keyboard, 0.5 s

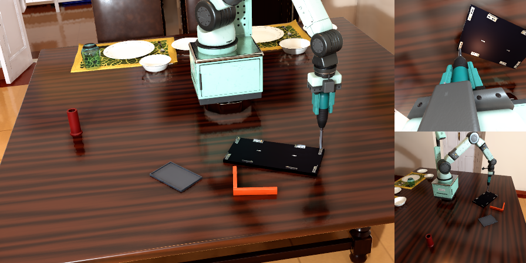R 354 783 1501, 0 100 0, -99 0 -14, 35. Camera 947, -3 49 87, 100 6 0

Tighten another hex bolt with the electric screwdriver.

> f2 s2 x10
